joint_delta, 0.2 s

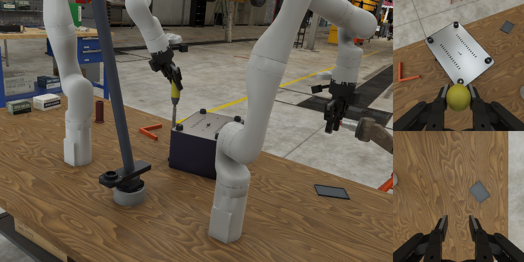R joints -22 12 1 96 0 72 102, 420 -481 291, 0 0 -100, 98 -20 0, 40. L joints 18 -14 -40 117 11 48 -41, 275 55 335, 46 -20 -87, -40 -91 0, 34. Camera -730 -706 627, 79 51 -35, 57 -82 10

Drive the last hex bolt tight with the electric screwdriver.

R499502500498499503501500 L505494511489491515513467
